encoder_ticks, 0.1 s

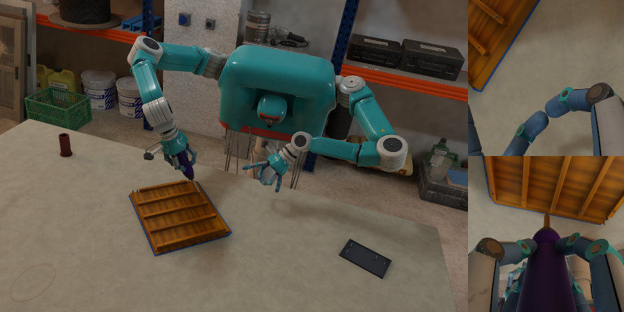R joints 100 56 -102 78 -43 78 23, 495 -224 221, -27 32 -91, -96 -14 23, 29, tips 0 -21 122, 21 0 122, 0 22 122, -21 0 122. L joints 68 43 -87 133 -144 55 -36, 321 13 95, 25 -57 -79, -89 -45 4, 2, tips 0 9 109, 93 0 111, 0 -7 108, -93 0 111. Torso joints 424. Base. Camera 1486 69 915, -84 -12 -53, -21 97 12
3182,2690,889,2932,1556,2933,2312,29,0,-21,122,21,0,122,0,22,122,-21,0,122,2820,2534,1064,3558,412,2670,1633,2,0,9,109,93,0,111,0,-7,108,-93,0,111,424,0,0,2048

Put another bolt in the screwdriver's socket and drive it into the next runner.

3224,2708,842,2935,1469,2916,2248,14,1,2,109,-14,1,98,7,-11,100,8,1,104,2870,2614,1083,3575,539,2643,1612,9,0,12,112,96,0,109,0,-11,111,-96,0,108,422,0,0,2048
